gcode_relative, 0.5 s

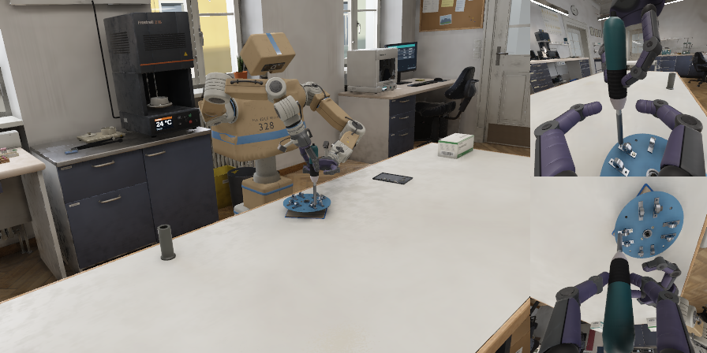R 501 -181 198, 13 37 -92, -94 34 1, 24, tips 0 -19 145, 0 21 146. L 488 -153 165, 42 -91 1, -91 -42 0, 44, tips 0 31 130, 0 -30 131. Base. Camera 1536 -1216 643, -75 59 -31, 63 77 -7

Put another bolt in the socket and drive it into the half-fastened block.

T1 G91 G1 X1.7 Y1.2 Z-6.8 A0.0 B0.0 C0.0 S9.1
T2 G91 G1 X0.0 Y0.0 Z0.0 A0.0 B0.0 C0.0 S44.3
